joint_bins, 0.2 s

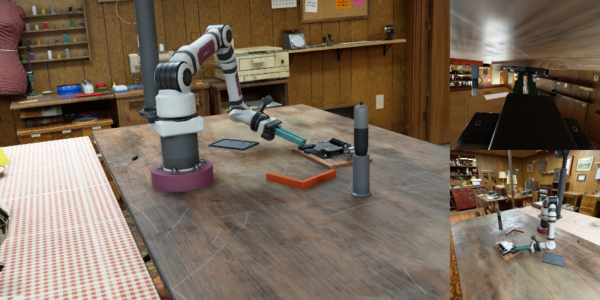R joints -46 68 95 -101 89 -44, 412 106 37, 56 -76 -33, 81 59 0, 6. Camera -315 -1402 450, 29 92 -25, 95 -32 -7

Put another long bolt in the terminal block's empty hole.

128 129 127 127 129 128 46
